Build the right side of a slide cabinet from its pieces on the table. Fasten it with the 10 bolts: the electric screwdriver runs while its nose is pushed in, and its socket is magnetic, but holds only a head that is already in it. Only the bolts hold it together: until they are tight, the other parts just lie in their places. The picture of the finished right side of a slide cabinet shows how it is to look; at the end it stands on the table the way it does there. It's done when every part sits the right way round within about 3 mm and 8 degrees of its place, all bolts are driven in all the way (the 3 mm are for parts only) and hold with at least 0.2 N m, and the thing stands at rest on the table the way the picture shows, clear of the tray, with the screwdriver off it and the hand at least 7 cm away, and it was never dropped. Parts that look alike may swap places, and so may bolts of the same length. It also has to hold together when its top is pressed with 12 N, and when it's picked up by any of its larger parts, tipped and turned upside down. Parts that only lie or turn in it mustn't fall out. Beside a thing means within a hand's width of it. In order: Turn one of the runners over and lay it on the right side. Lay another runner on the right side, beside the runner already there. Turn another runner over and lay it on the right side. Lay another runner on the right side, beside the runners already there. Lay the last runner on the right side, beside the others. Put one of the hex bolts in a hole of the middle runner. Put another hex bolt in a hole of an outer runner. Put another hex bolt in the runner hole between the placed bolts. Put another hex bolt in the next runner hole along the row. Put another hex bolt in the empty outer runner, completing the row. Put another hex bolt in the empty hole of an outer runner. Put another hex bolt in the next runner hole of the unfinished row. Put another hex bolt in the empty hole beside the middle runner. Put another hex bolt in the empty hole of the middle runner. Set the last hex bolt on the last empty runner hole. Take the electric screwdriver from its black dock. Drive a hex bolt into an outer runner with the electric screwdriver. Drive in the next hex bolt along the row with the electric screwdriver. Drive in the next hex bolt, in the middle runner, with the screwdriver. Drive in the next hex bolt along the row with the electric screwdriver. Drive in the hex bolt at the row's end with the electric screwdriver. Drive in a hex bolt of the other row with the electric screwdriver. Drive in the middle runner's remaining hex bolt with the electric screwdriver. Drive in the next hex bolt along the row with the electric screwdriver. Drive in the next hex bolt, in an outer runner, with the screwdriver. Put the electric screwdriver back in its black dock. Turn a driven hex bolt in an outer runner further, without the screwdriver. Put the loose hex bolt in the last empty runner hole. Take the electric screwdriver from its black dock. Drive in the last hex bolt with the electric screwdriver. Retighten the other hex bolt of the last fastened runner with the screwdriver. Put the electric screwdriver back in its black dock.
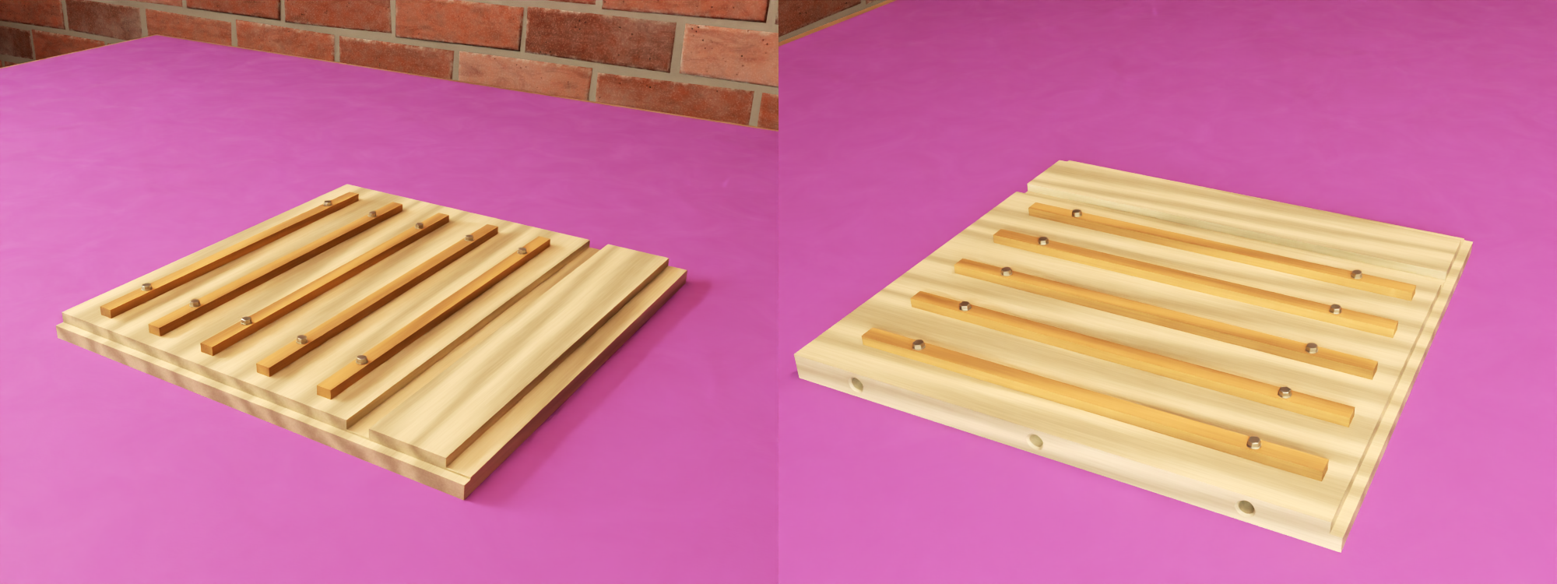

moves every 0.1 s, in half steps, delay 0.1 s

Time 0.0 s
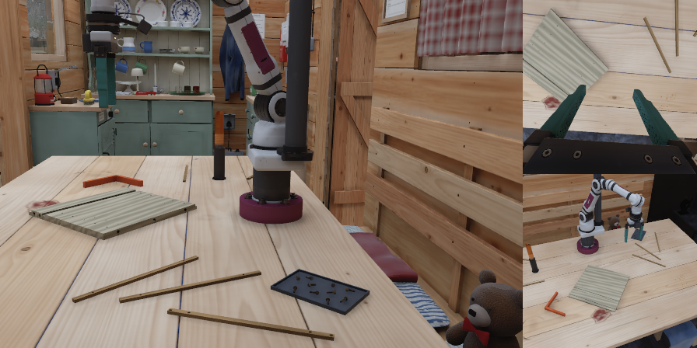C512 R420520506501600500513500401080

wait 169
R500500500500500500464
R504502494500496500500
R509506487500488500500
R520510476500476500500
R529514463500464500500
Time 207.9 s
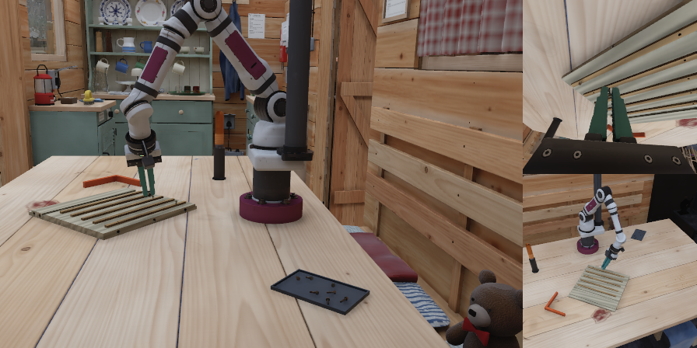C512 R430579550500589545403511478006

R510502546506558513500
R512504545508558512500
R514504544508558512500
R515506542509554511500
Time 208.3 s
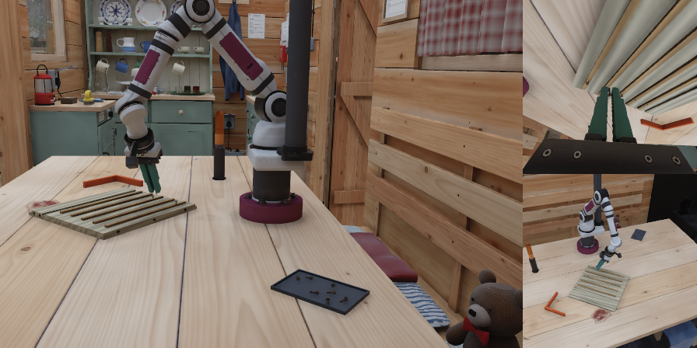C512 R432580559512588546402502521006

R511512534509546509500
R509518524508536507500
R507522515504522505500
R504522509502510504500
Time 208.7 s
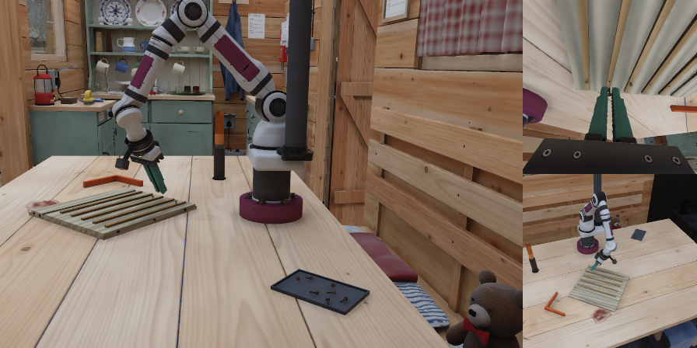C512 R434583567522587545416493554006

R502516504
R500510500
R499504498500500500500
hold
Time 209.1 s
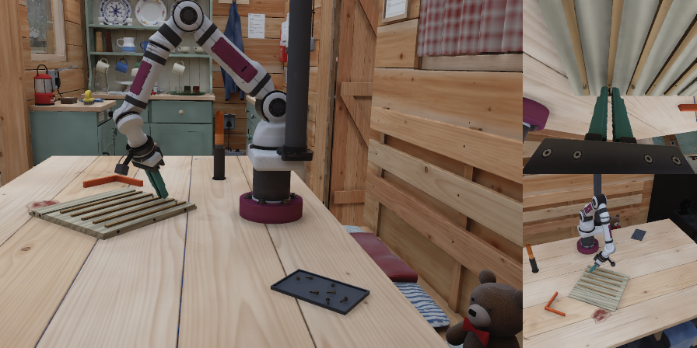C512 R435586568522587545418492556006

hold
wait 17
R500502500
hold
R500502500
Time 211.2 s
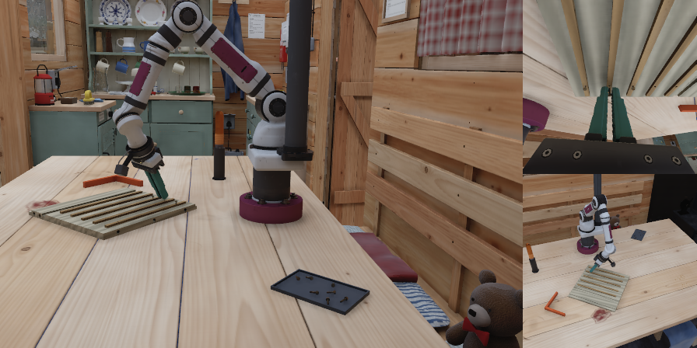C512 R435586568522587545418492557006

R500502500
R500504500
hold
R500502500
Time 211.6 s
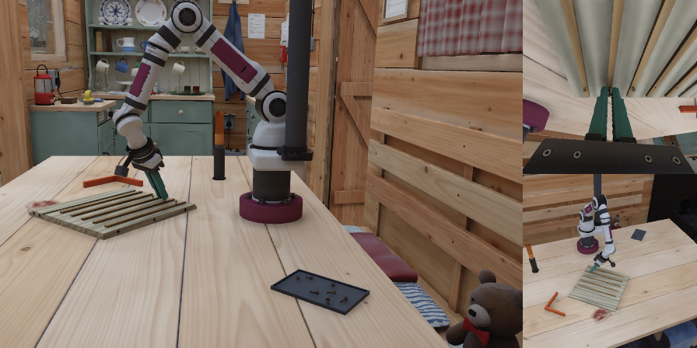C512 R435587568522587545418492557006

hold
R500502500
hold
R500504500
R500504500
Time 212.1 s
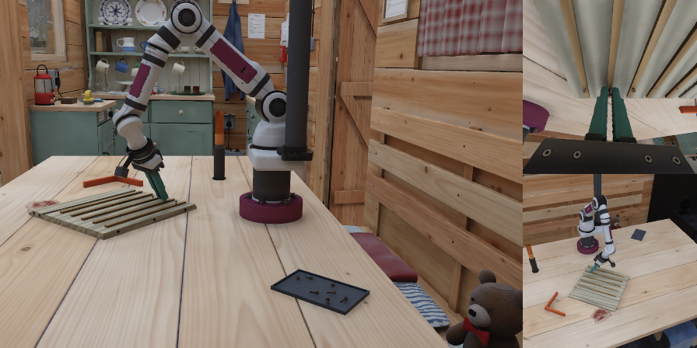C512 R435587568522587545418492557006

R500504500
hold
R500502500
hold
hold
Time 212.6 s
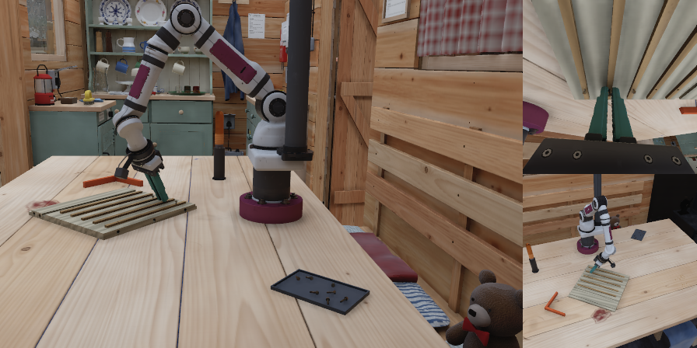C512 R435588568522587545418492557006

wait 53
R500500500500500500514
R500500500500500500507
hold
hold
hold
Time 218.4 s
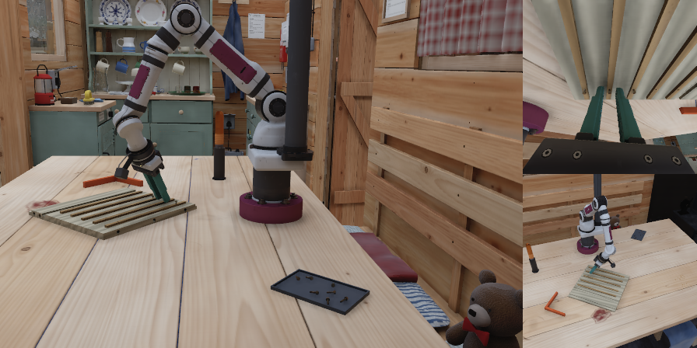C512 R435588568522587545418492557013

hold
R500498500
R502494499
R500488496499496498503
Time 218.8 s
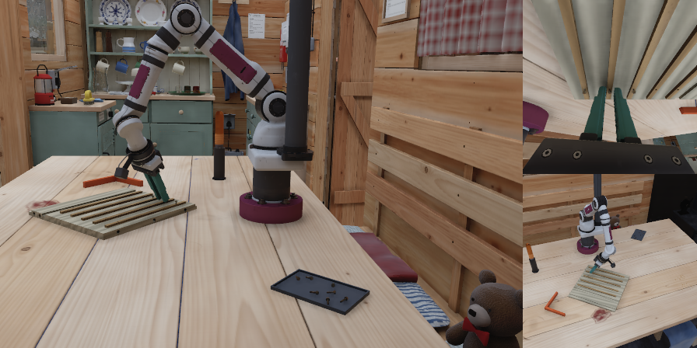C512 R435587568522587545418492557013

R496482491498488496500
R493480484496478495500
R488484473495466494500
R483488464493454490500
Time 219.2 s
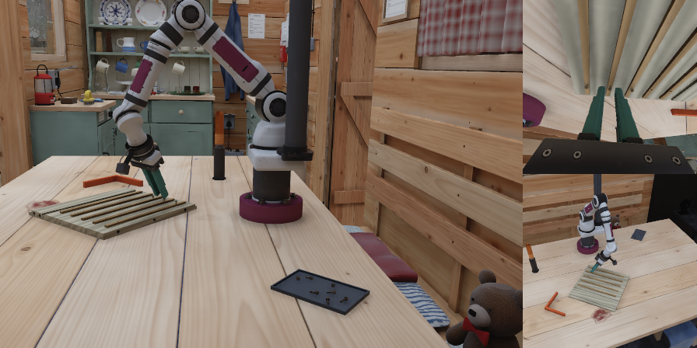C512 R433584564518587545410496543016

R484490459492446488500
R485492456492442488500
R486494454492442488500
R487494451494442487500
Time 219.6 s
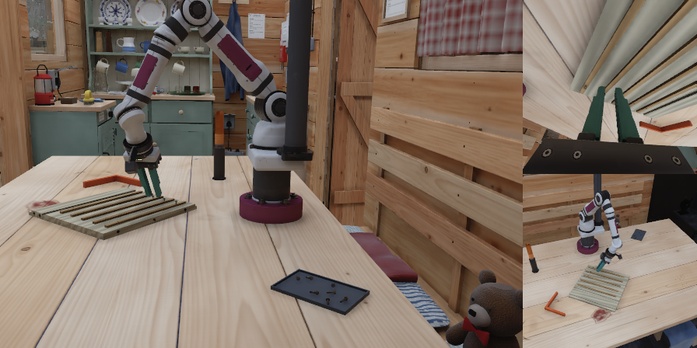C512 R430582556508588547401504509016

R488494450494442487500
R490494450497442488500
R490494450497440488500
R492496449499440487500
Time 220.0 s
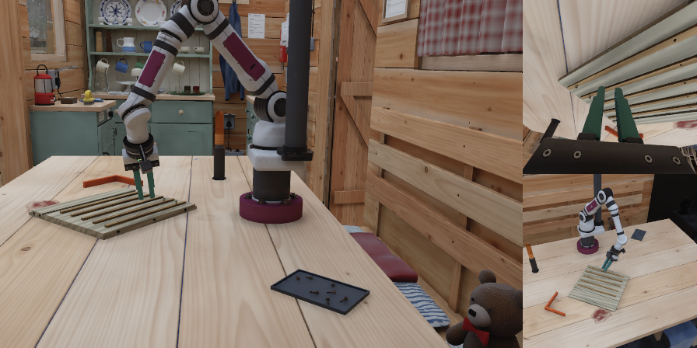C512 R428581546497589545406513467016

R494496448499442487500
R496496447499442489500
R498496448501440488500
R501496449502440490500
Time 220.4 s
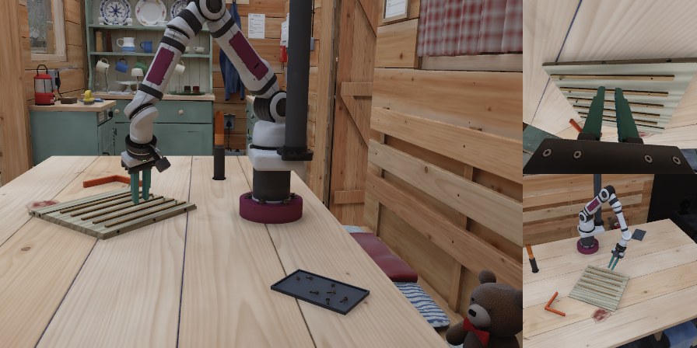C512 R427580535485590541430520431016

R501496449504440489500
R502498446504442489500
R503498444505442491500
R507498444506440493500
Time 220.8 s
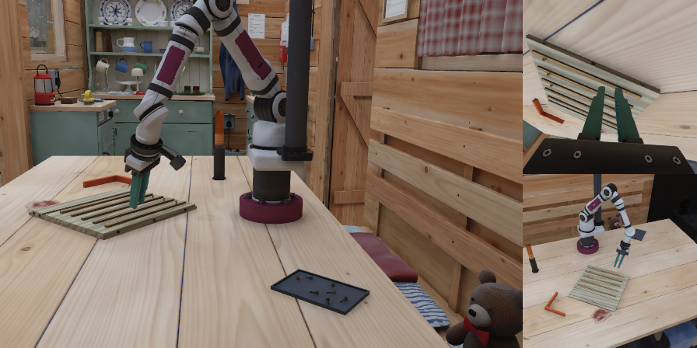C512 R427579524475590536467527410016

R510496445507440492500
R511496447507440492500
R513496446508442494500
R516498444508442494500
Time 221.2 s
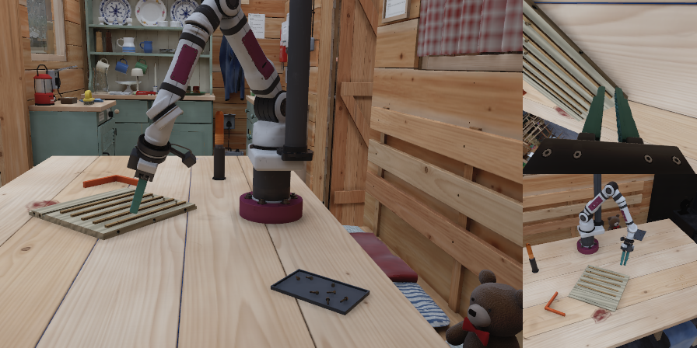C512 R430578512464589527515534407016

R519498445511440495500
R520498447511440495500
R520498447512442497500
R522500446511440499500
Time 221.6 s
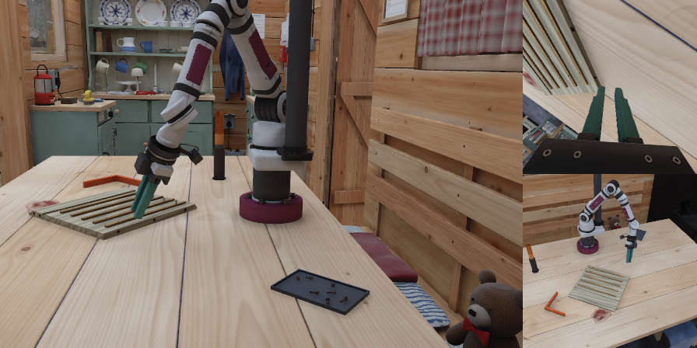C512 R433578502458589519548540422016

R524500447511440499500
R529500447513442499500
R531500448513442500500
R533500447514440502500
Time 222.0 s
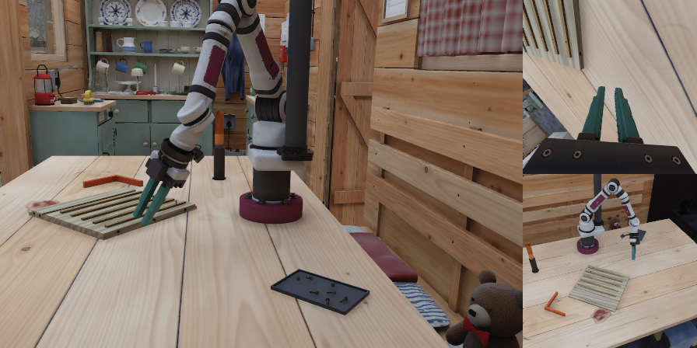C512 R438578491452588508576546453016

R533500447515440504500
R535502447513442505500
R538502448513442505500
R540502449514442507500
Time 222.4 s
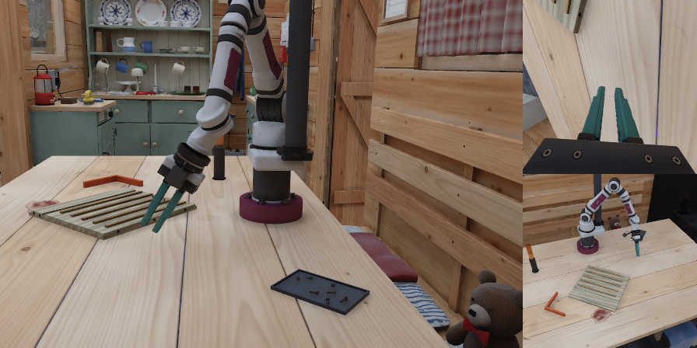C512 R445578480448586496586551494016

R543502450515442509500
R546502451515442509500
R546502452513442509500
R547502454514442511500
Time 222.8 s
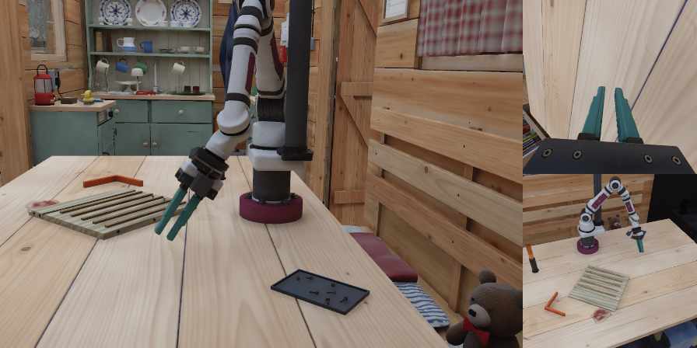C512 R454578469447583484576555534016

R548504456514442511500
R550504455515442513500
R552504459513442514500
R555502462512444517500
